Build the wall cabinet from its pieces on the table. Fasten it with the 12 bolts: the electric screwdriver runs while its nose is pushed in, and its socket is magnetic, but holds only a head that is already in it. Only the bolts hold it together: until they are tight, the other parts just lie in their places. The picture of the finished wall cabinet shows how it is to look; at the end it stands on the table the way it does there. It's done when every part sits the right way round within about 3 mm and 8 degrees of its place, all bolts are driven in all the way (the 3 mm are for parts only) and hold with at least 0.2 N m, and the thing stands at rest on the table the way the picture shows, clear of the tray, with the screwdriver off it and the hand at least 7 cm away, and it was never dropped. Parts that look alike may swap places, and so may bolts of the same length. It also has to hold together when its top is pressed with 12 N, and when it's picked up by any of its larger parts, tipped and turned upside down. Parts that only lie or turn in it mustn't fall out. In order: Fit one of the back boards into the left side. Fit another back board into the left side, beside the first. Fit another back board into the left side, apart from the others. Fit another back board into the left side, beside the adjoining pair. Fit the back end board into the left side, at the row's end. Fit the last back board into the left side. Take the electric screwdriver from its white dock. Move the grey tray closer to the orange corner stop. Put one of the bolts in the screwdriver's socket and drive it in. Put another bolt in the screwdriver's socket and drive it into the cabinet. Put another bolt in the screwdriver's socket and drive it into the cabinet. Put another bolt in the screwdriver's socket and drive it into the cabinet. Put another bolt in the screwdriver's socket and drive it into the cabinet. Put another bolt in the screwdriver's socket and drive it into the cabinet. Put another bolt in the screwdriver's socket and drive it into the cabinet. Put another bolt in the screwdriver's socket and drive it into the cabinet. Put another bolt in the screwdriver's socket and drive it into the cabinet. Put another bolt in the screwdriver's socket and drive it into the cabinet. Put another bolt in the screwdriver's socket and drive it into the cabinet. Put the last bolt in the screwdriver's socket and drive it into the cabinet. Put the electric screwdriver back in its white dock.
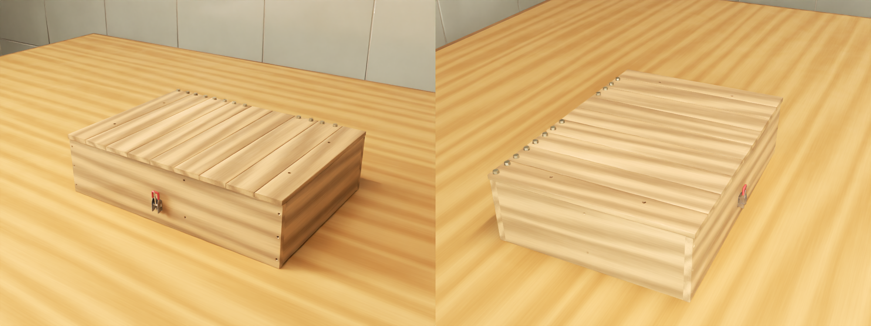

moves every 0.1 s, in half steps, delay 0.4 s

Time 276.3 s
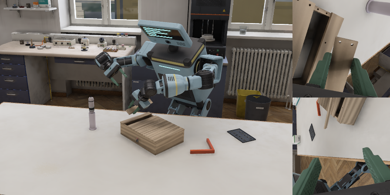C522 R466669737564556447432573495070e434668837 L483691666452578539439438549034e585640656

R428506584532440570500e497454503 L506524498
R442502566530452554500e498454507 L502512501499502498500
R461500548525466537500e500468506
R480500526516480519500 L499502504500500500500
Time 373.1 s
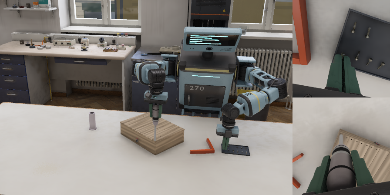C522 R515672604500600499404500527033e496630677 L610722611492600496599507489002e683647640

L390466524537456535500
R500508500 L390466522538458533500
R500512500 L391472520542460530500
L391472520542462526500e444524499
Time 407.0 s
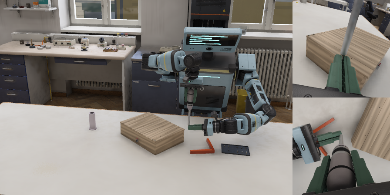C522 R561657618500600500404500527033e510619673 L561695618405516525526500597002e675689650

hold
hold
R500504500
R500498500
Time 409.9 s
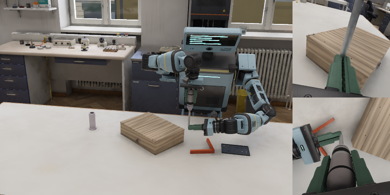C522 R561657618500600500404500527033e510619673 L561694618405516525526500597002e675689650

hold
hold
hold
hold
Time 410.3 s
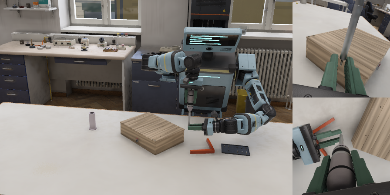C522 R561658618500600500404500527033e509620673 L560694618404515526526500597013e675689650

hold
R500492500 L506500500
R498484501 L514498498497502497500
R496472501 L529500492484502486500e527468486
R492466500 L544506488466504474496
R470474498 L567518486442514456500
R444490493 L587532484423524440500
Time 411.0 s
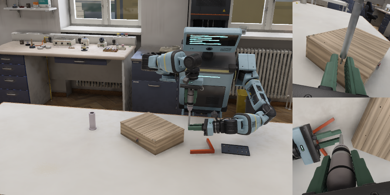C522 R561658618500600500404500527033e510619673 L561694618404515526526500597013e675689650

R418510490 L605540481420536435500
R403522486 L615544481424546436500
R396528485 L623544478433554438500e529430494
R397530487e451518524 L623540480442560441500
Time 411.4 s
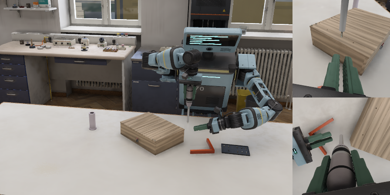C522 R558652618500600500404500526033e509617674 L570696616411539523533519593007e683678646

R397528487 L622536483451568445500
R401522486 L614532483461570449500
R410524490 L602538486471572454500
R427522491 L585538491479570460500
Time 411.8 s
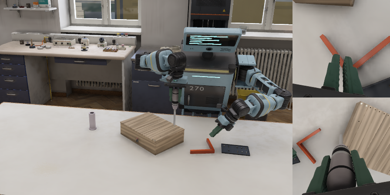C522 R538656615501600500404501527033e499621678 L594705612446584510572540557007e691661644

R455520494 L557538495486556471500
R479518498 L528534496492540479500
R496512499 L510526497497522488500
R499506498 L502518499
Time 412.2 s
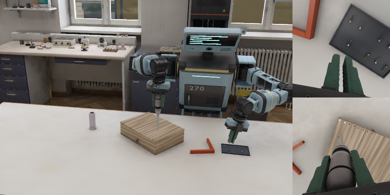C522 R517662613501600500404501527033e490625683 L619712608483598498598517502007e696654645

R500500500 L500508500
hold
L500500500
R500498500
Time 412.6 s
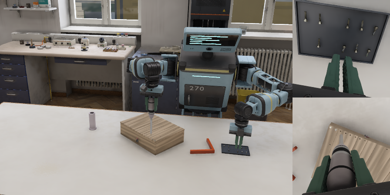C522 R510666612500600500404500527033e488628684 L627720607498600494595500470007e696655645

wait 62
R499500498 L502508499
R501504496 L502524501
R500508494 L502530501
R498508492 L501522502
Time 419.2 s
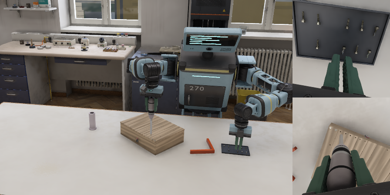C522 R510667612500600500404500527033e488628684 L627721606498600494595500470007e696655645

R498510494 L500510500
R501512496 L500506500
R501512498 L500504500
R502512499
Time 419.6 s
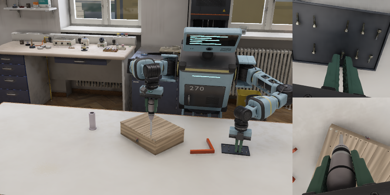C522 R510668611500600500404500527033e488628683 L628725607498600494595500470007e696657645

R501510502 L500502500500502500497
R500512500
R500516500
L500502500500500500497
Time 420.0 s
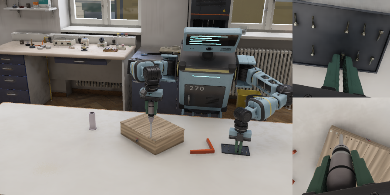C522 R510671610500600500404500527033e489630682 L627726607498600494595500470007e696658645

hold
hold
hold
hold
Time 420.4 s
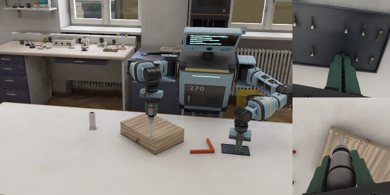C522 R510672610500600500404500527033e488630682 L628726607498600494595500469002e696658645

hold
hold
hold
hold
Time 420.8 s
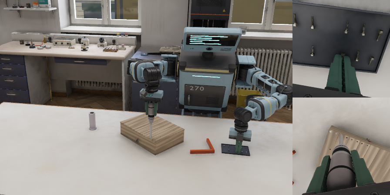C522 R510672610500600500404500527033e488630682 L628726607498600494595500469002e696658645

hold
hold
hold
L500500500
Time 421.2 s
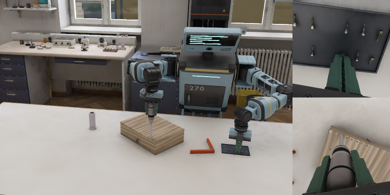C522 R510672610500600500404500527033e488630682 L628726607498600494595500469002e696658645

L500494500
R500510500 L498484499501496504500
L494470500505488511500
R500510500 L478462504510480520500
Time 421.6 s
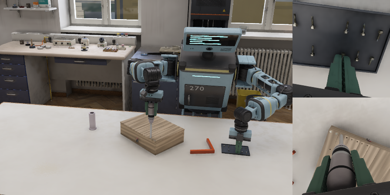C522 R510672610500600500404500527033e488630682 L628726607498600494595500469002e696658645

L449462510515468531500e504496501
L421470516521458538500
R500510500 L402474519524456541500
L392478524527456538500
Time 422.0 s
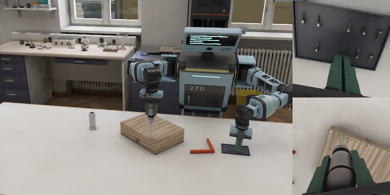C522 R510672610500600500404500527033e488631682 L627722607493600496597506475002e697657645

R500510500 L389478527531456535500
L387476527534458532500
R499512498 L387476525536460532500e454522490
L387476521537462527500
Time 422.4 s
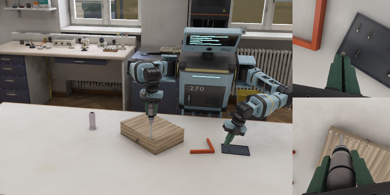C522 R510673610500600500404500527033e488631682 L609715611465594505594534508002e696659645

L389474520539462522500
L389474520541464520500
L391474520542466517500
L394476521542468515500
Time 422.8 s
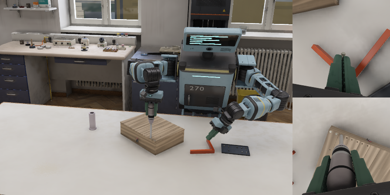C522 R510673610500600500404500527033e488631682 L585710617442581513576547546002e687664643

L392474522543468513500
L398478520544470510500
L413486516541472507500
L434498510539476506500
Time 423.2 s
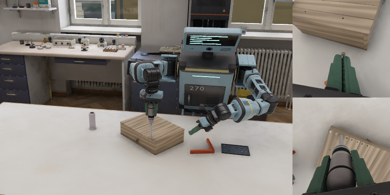C522 R510673610500600500404500527033e488631682 L561704621428567520554536577002e673669641

L462512504528482503500
L484520502519488501500
L496518499
L499514498
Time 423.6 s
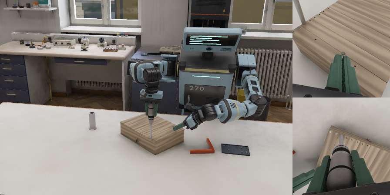C522 R510673610500600500404500527033e488631682 L540700626419555523533510594002e657672642

L500512500
L500512500
L499512498
L499514498
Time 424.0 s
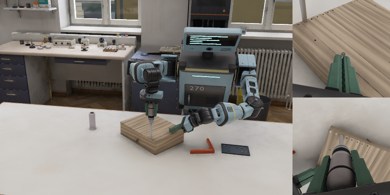C522 R510673610500600500404500527033e488631682 L537703626417551523526499596002e653675644

L501516498
hold
hold
hold
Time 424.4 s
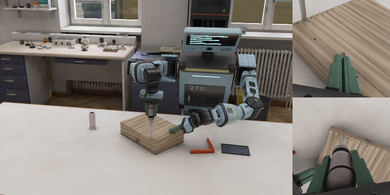C522 R510673610500600500404500527033e488631682 L537705626417551523527500596002e653676644

hold
hold
R499510498
hold
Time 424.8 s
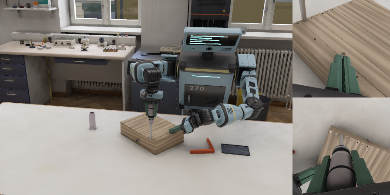C522 R510673610500600500403500526033e488631682 L537705626417550523527500596002e653677645

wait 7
R499502498
R498490499
R499482498
R500476500
R504474499 L501514498
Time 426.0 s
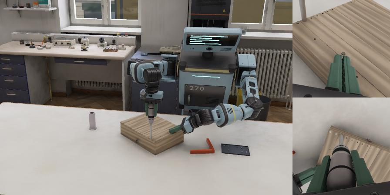C522 R510673610500600500404500527033e488631682 L537705626417550523527500596002e653677645

R506468500 L501512498
R522462504 L502506499499500498500
R546462510 L502498499501500502500
R575462515e521474494 L510488497503500510500
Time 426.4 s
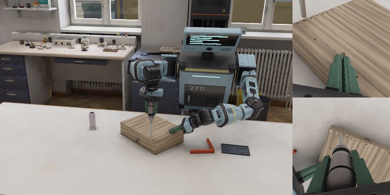C522 R510669610500600500404500527033e489630682 L537705626417550523527500596002e653677644

R594464516 L525478491505500519500
R602466517 L546472485507500525500
R603470519 L563472480507500527500e564536513
R603468519 L573472478508500529500
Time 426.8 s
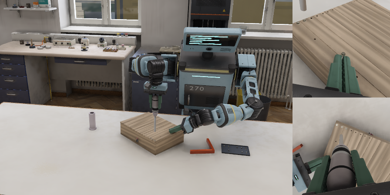C522 R517662611500600500404500527033e491626682 L537704626416549524527499596002e653677644

R601468522 L574474475508500529500
R595472521 L564480478506500523500
R584478518 L544486486504500515500
R560488513 L523490494503500510500
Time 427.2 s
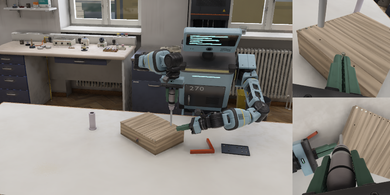C522 R539655615500600500404500527033e498621678 L548698622409532525526499596002e663683646

R531500506 L508496498
R511506501 L502500499
R502508499
hold
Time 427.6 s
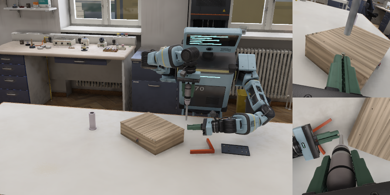C522 R559649619500600500404500526033e509617675 L560694618405516526526499597002e673690650

R498500501
hold
hold
hold
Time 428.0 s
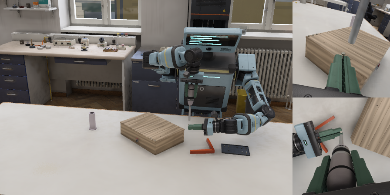C522 R561651619500600500404500527033e511617673 L560694618405515526526499597002e674691651

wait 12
R500502500
R499510498
R499518496e496502501
R498520494
R498516494
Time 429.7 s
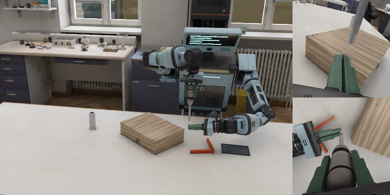C522 R561651619500600500404500527033e511617674 L561694618405515526526499597002e674691651

R499514498
R502510499
R502510499
R504512501
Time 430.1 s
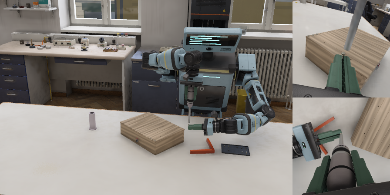C522 R561654619500600500404500527033e510618673 L561694618405515526526499597002e674691651

R504514501
R504512501
hold
hold
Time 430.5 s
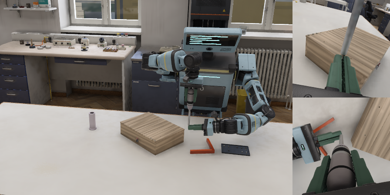C522 R561657618500600500404500527033e510619673 L561695618405516526526499597002e674691651

hold
hold
R500502500
R500498500 L498496501501500502500
